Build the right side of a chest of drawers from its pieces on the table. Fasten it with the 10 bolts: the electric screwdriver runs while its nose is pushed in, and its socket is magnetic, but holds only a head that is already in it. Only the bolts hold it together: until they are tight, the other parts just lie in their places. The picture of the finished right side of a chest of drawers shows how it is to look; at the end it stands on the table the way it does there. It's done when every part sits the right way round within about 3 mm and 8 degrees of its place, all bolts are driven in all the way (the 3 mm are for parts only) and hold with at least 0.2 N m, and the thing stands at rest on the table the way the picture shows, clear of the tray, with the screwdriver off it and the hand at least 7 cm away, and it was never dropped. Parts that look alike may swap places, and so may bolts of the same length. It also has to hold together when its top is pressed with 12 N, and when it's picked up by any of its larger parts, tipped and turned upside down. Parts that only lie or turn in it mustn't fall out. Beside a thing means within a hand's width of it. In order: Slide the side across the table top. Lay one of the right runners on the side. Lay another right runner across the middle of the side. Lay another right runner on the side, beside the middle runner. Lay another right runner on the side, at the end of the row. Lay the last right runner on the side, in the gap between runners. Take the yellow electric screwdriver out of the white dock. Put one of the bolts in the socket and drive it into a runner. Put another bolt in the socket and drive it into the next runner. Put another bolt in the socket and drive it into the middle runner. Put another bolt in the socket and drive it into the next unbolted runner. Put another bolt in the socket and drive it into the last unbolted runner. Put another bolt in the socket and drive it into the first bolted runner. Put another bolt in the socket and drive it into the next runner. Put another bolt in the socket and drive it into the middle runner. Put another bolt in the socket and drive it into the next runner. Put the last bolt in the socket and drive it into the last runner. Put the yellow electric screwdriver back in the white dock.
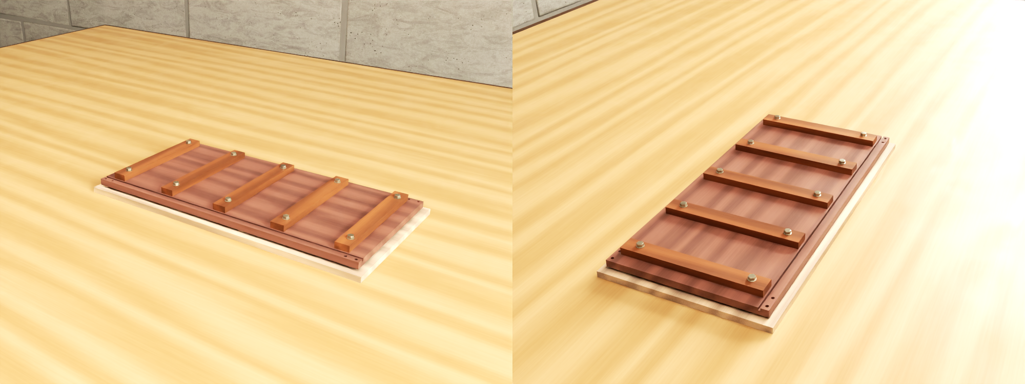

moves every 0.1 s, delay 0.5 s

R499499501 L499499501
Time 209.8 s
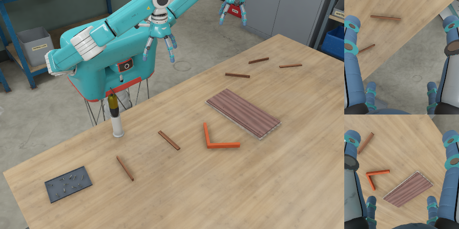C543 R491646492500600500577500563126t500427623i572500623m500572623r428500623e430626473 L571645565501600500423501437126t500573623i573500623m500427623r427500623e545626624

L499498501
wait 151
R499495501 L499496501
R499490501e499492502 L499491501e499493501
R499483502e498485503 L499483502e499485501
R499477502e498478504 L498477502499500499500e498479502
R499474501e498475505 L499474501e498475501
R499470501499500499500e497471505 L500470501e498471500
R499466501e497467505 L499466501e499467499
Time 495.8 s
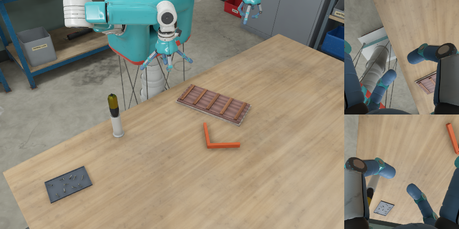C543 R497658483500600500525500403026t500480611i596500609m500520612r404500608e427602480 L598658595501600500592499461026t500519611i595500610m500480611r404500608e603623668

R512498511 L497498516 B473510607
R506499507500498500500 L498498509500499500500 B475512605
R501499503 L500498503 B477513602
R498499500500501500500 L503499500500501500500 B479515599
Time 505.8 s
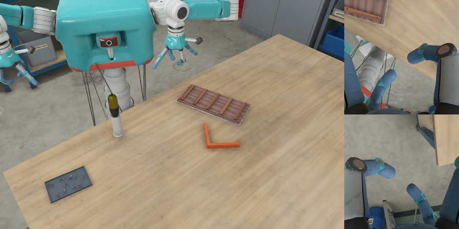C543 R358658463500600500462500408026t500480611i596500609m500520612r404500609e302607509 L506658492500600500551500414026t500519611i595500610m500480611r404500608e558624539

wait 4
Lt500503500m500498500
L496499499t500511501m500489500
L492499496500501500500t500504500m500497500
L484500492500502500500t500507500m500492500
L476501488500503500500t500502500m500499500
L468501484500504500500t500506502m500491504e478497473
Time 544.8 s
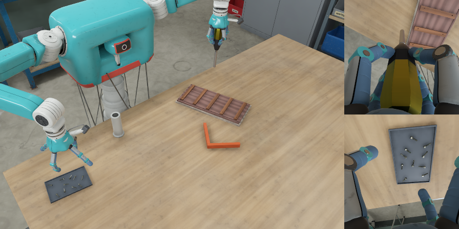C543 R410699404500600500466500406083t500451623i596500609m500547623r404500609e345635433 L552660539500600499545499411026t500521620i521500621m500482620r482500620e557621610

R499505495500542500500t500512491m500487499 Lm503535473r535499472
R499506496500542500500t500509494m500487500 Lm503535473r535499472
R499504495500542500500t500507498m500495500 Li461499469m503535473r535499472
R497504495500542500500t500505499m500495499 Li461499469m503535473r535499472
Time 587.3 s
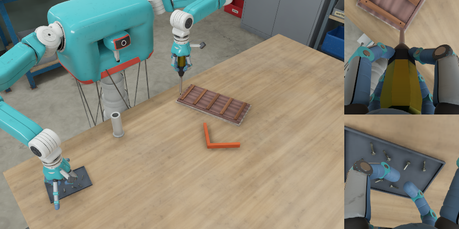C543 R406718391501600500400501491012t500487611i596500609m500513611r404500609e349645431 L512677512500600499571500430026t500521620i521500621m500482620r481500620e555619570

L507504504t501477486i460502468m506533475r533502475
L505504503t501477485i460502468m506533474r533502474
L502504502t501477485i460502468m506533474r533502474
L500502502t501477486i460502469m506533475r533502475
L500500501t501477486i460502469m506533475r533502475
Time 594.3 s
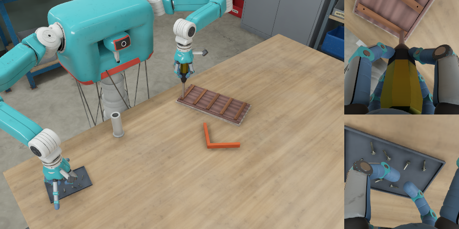C543 R406718392501600500400501491012t500487611i596500609m500513611r404500609e349646431 L515687513500600499571499430026t500521620i521500621m500482620r481500620e558627571

L500504501t501477486i460502468m506533475r533503475
Lt501477486i460502468m506533475r533503475
Lt501477486i461502469m506533475r533503475
Lt501477486i461502469m506533475r533503475
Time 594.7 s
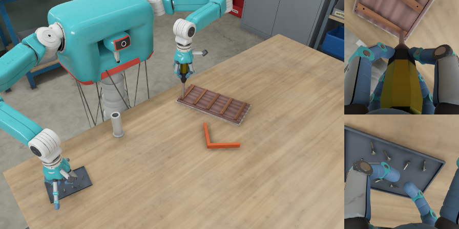C543 R406718392501600500400501491012t500487611i596500609m500513611r404500609e349646431 L515687513500600499572499430026t500521620i521500621m500482620r482500620e558627571

Lt501477486i461502469m506533475r533503475
Lt501477486i461502468m506533475r533503475
Lt501477486i460502468m506533475r533503475
Lt501477486i461502469m506533475r533503475
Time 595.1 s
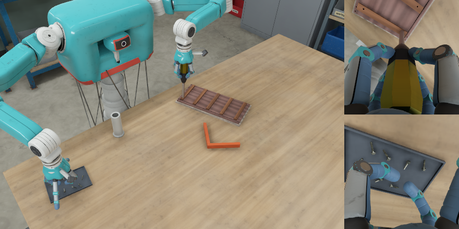C543 R406718392501600500400501491012t500487611i596500609m500513611r404500609e349645431 L515687513500600499571499430026t500521620i521500621m500482620r482500620e558628571

Lt501477486i461502470m506533475r533503475
L500503501t501477486i461502469m506533475r533503475
R500499500 L500504501t501477486i461502469m506533475r533503475
R500501500 Lt501477486i461502469m506533475r533503475
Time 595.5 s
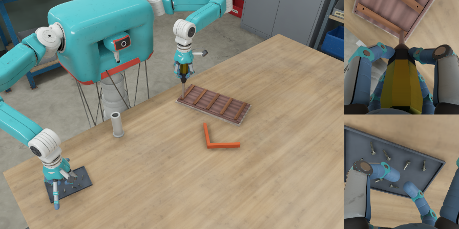C543 R406718392501600500400501491012t500487611i596500609m500513611r404500609e349646431 L515687513500600499572499430026t500521620i521500621m500482620r481500620e558628571

R499503499 Lt501477486i461502469m506533475r533503475
R499505498500500501500 Lt501477486i461503470m506533475r533503475
R500505498 Lt501477486i461503470m506533475r533503475
R500504499 Lt501477486i461503470m506533475r533503475
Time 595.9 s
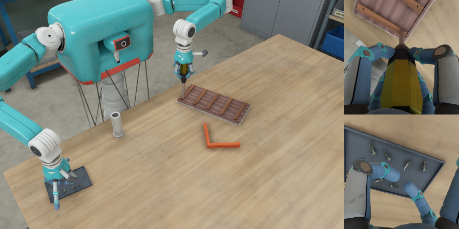C543 R406718392501600500400501491012t500487611i596500609m500513611r404500609e349646431 L515687513500600499571499430026t500521620i521500621m500482620r481500620e558628571

R499504499 Lt501477486i461503470m506533475r533503475
R499504499 Lt501477486i461503470m506533475r533503475
R500504499 Lt501477486i461503469m506533475r533503475
R500504499 Lt501477486i461503470m506533475r533503475
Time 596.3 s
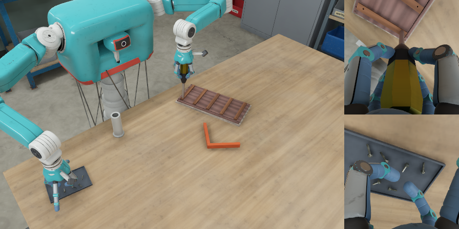C543 R406719391500600500400500491012t500487611i596500609m500513611r404500609e350646431 L515687513500600499572499430026t500521620i521500621m500482620r481500620e558628571

R500505499 Lt501477486i461503470m506533475r533503475
R500504500 Lt501477486i461503470m506533475r533503475
R500503501 Lt501477486i461503469m506533475r533503475
R500502500 Lt501477486i461503470m506533475r533503475
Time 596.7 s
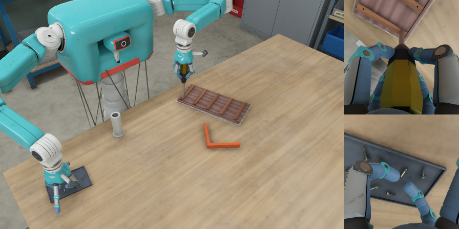C543 R406722390500600500400500491012t500487611i596500609m500513611r404500609e350648431 L515687513500600499571499430026t500521620i521500621m500482620r481500620e558628571

Rt500505500m500495500 Lt501477486i461503470m506533475r533503475
R499501500 Lt501477486i461503469m506533475r533503475
L500503501500500500500t501477486i461503469m506533475r533503475
Rt500504501m500496501 Lt501477486i461503470m506533475r533503475
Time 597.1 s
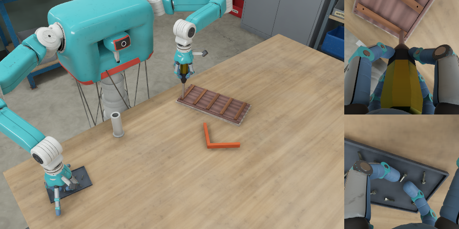C543 R406725390500600500400500491012t500487611i596500609m500513611r404500609e351649430 L515687513500600499571499430026t500521620i521500621m500482620r481500620e558628571

Rt500504501m500496501 L500504501t501477486i461503470m506533475r533503475
Rt500504501m500496501 Lt501477486i461503469m506533475r533503475
R500501501500499500500t500500499m500498498 Lt501477486i461503469m506533475r533503475
Rt500501497i496500503m500496496r503500502 Lt501477486i461503470m506533475r533503475
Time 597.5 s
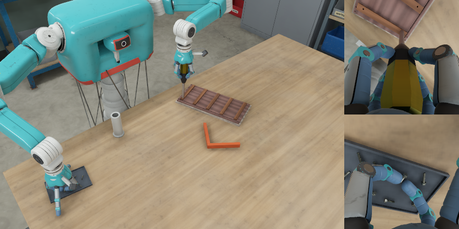C543 R406725390500600500400500491003t500492610i596500609m500509610r404500609e351650430 L515687513500600499571499430026t500521620i521500621m500482620r481500620e558628571

R500502501500500500500i495500504m500495495r505500504 Lt501477486i461503470m506533475r533503475
Rt500503498i495500504m500494497r505500504 Lt501477486i461503470m506533475r533503475
R500500500t500504499i495500504r505500504 Lt501477486i461503470m506533475r533503475
Ri495500504m500494497r505500504 Lt501477486i461503469m506533475r533503475
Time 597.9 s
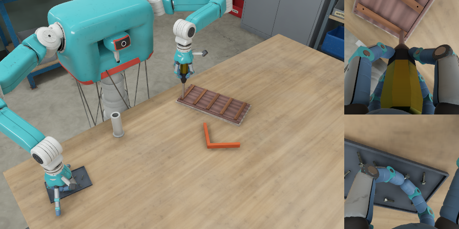C543 R406725390500600500400500491000t500495611i596500609m500507611r404500609e351649431 L515687513500600499572499430026t500521620i521500621m500482620r481500620e558628571

Rt500504498i494500504r505500504 Lt501477486i461503469m506533475r533503475
Rr506500504 Lt501477486i461503469m506533475r533503475
Ri494500504 Lt501477486i461503470m506533475r533503475
Lt501477486i461503470m506533475r533503475
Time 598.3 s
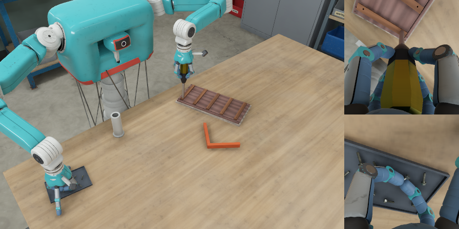C543 R406725390500600500400500491000t500495610i591500613m500506610r408500612e351650431 L515687513500600499572499430026t500521620i521500621m500482620r481500620e558628571

R499499500t500503498m500495497r506500504 Lt501477486i461503470m506533475r533503475
R499497500 Lt501477486i461503469m506533475r533503475
R499494500t500502499m500497498 Lt501477486i461503469m506533475r533503475
R500491500i497500502r502500501 Lt501477486i461503470m506533475r533503475
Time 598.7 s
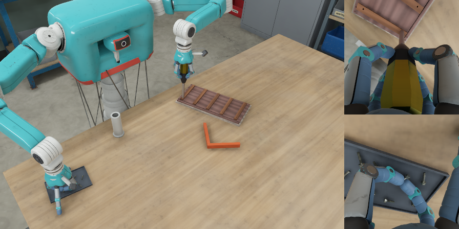C543 R406725390500600500400500491000t500495610i588500615m500506610r411500615e351649431 L515687513500600499572499430026t500521620i521500621m500482620r481500620e558628571

R500488500i499500500 Lt501477486i461503470m506533475r533503475
R501487500i501500499 Lt501477486i461503470m506533475r533503475
R500489500r499500499 Lt501477486i461503469m506533475r533503475
R500492500i502500499r499500499 Lt501477486i461503469m506533475r533503475
